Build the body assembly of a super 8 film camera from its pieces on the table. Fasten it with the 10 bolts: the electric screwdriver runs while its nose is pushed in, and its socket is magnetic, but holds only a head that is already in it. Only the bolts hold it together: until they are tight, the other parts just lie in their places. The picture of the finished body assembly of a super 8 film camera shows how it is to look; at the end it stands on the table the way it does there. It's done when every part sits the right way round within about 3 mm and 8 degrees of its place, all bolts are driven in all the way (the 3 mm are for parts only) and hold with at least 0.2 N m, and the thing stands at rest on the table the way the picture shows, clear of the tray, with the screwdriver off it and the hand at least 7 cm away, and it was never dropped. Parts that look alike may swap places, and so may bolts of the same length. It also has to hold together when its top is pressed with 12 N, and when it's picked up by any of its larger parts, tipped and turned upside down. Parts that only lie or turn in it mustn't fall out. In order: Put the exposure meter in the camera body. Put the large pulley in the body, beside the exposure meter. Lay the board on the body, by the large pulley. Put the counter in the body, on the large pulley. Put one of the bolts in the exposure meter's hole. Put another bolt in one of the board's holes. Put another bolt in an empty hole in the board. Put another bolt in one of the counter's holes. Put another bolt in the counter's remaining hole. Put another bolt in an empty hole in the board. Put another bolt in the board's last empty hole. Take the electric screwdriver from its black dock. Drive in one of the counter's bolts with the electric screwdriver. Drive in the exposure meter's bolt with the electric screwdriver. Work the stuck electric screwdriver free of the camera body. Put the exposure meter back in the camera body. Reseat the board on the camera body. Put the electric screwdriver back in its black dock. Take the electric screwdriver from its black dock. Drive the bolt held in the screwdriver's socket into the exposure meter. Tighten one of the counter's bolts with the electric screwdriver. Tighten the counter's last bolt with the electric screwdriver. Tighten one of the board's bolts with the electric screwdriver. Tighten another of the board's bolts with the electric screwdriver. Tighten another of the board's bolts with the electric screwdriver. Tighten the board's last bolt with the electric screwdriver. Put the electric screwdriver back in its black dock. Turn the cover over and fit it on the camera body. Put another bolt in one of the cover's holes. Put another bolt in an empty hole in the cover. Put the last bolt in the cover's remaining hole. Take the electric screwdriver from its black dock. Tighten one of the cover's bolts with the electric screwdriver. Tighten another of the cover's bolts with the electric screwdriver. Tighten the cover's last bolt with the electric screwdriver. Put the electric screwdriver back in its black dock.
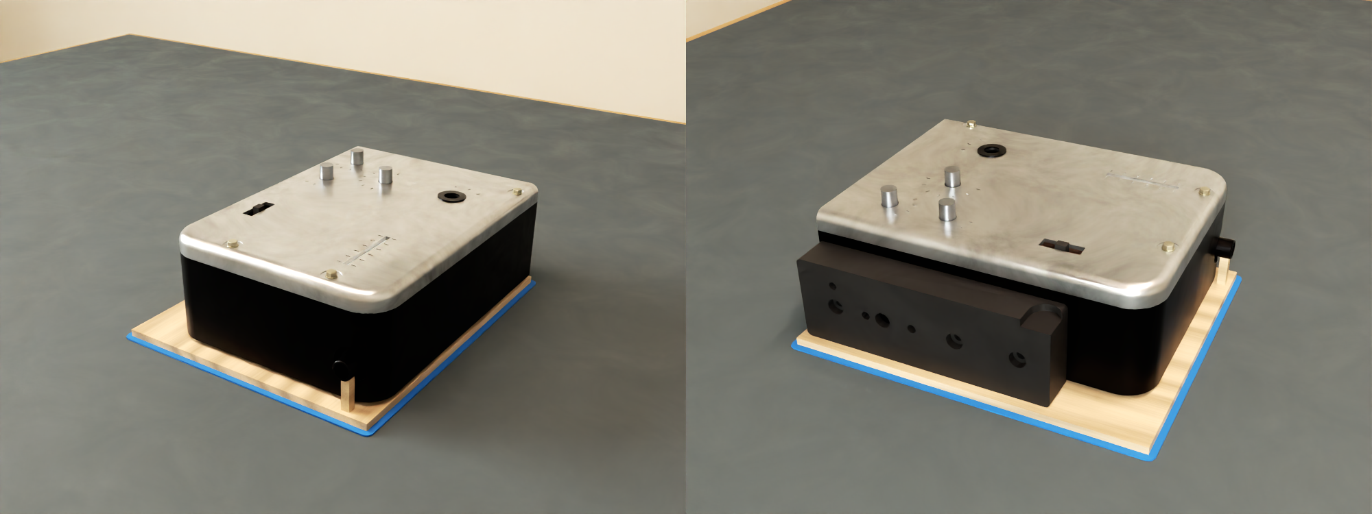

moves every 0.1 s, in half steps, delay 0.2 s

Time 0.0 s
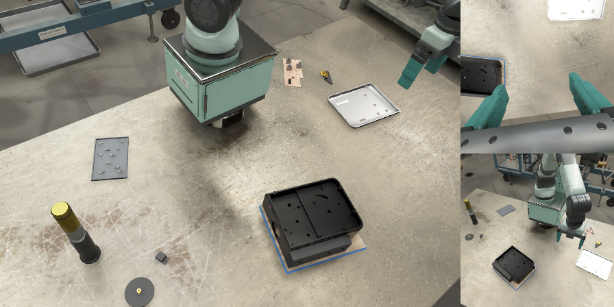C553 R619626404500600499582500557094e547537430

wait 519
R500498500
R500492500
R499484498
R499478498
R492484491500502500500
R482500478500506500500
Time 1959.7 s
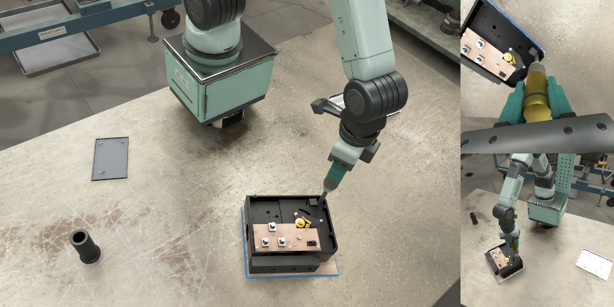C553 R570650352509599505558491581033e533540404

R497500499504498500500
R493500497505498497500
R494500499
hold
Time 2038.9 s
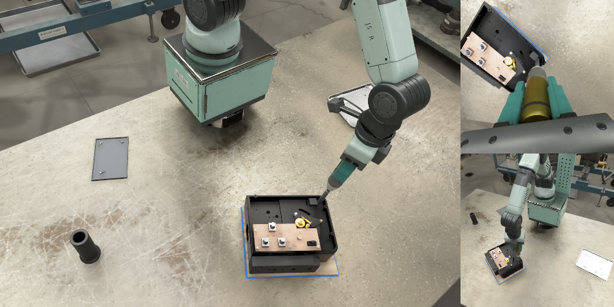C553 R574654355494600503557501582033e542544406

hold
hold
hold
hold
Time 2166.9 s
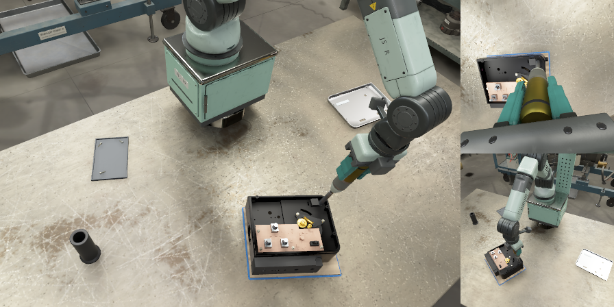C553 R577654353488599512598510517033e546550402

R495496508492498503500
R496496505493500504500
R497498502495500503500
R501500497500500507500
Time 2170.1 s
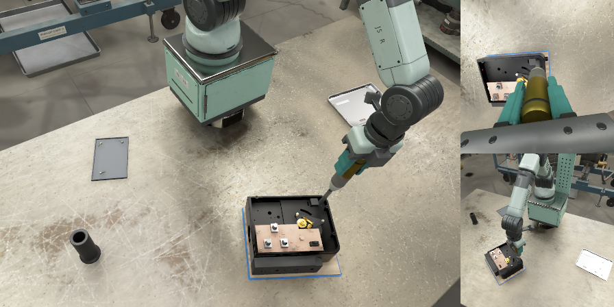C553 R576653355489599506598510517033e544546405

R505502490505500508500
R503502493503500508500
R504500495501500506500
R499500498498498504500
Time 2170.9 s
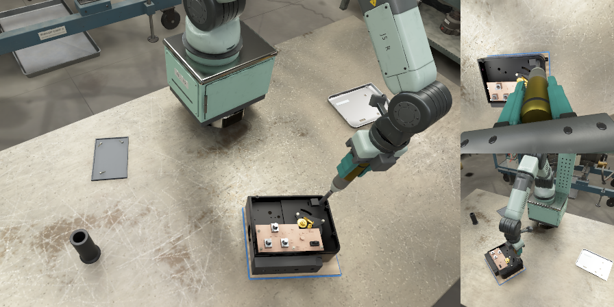C553 R576653354488599509598510517033e544548403

R498496504
R502498499496498505500
R504500495500498507500
R504500491504500507500
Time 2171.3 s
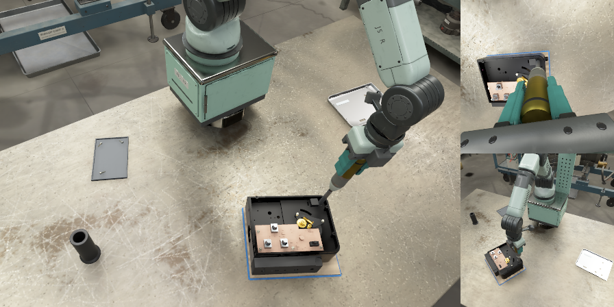C553 R576653355489599507598509516033e543546405

R503500489504500507500
R504500491503500508500
R503502493
R500500500
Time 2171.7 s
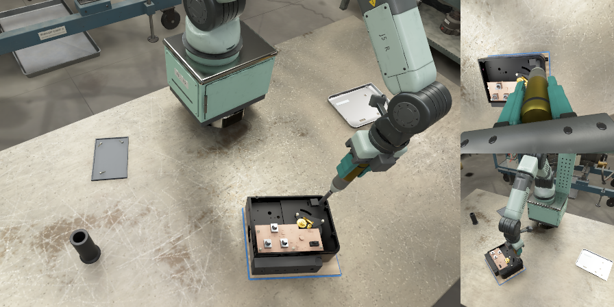C553 R577653354487599511598511517033e545549402

R496498505492498503500
R495498508488498500500
R494500506489500502500
R496498505489500502500
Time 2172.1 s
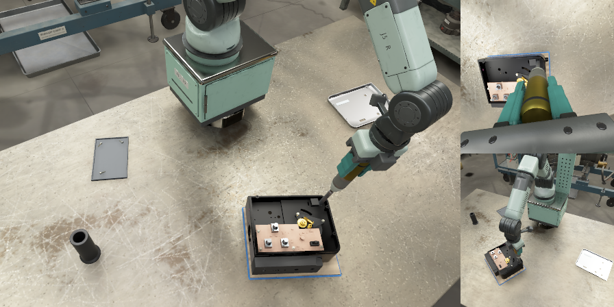C553 R577653354488599510598510517033e545549403

R498496504
R499498498495500503500
R503498493501498506500
R504500491
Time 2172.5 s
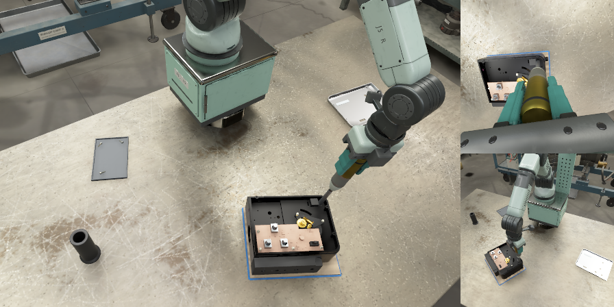C553 R576653355489599507598510516033e544546405

R502498496499500506500
hold
hold
hold
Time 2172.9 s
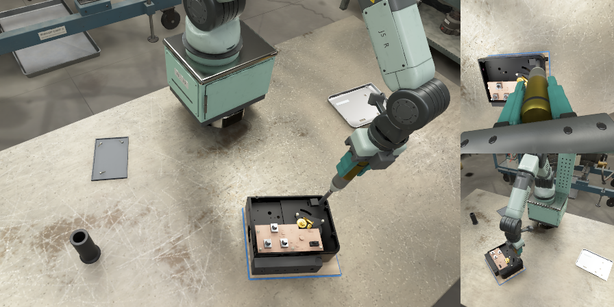C553 R577653354488599509598511517033e544548403

hold
hold
hold
hold
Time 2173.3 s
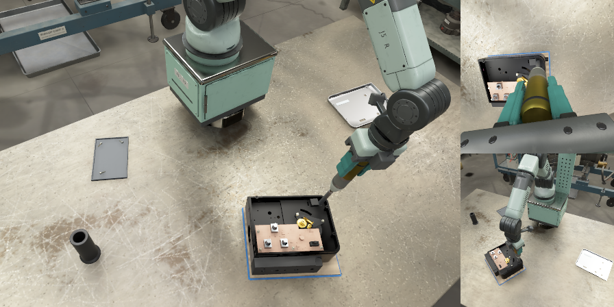C553 R577653354488599509598511516033e544548403

hold
hold
hold
hold
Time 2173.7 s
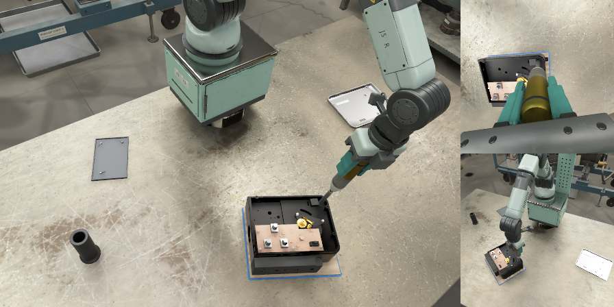C553 R576652354488599509598510516033e544548403

R500500500495498503500
hold
R504500495499500506500
R506500491501500506500
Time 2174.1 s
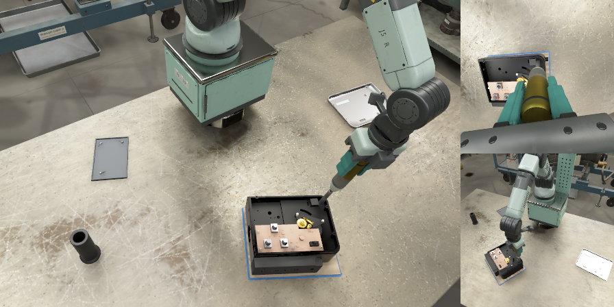C553 R577652355488599509598511517033e544548403

R503500493
R503498501
R498498504494500501500
R498498508491500501500
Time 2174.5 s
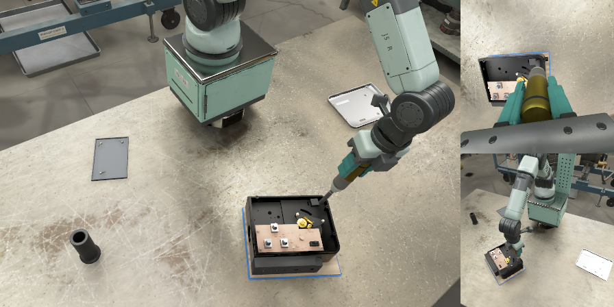C553 R577652354487599510598511517033e545549402

R496498509491498501500
R497498507491498501500
R499498506493500500500
R500498500497500502500
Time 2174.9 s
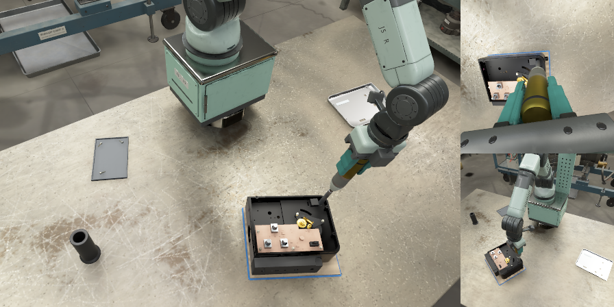C553 R576652355488599506598511517033e544547405

R503498493500498504500
R504500491503498505500
R505500490504500507500
R504500491503500505500
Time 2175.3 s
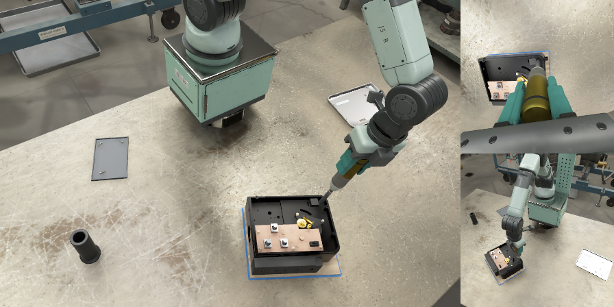C553 R577652355488599507598511517033e544547405

hold
R503502498498500504500
R498498504494500501500
R500496507492500503500
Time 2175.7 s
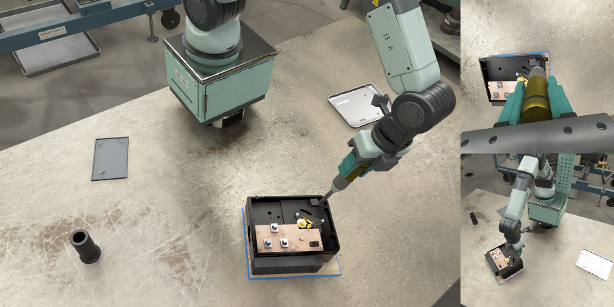C553 R577652354487599510598511517033e545549402

R496496509490500499500
R497496507
R498498504496500500500
R500498500
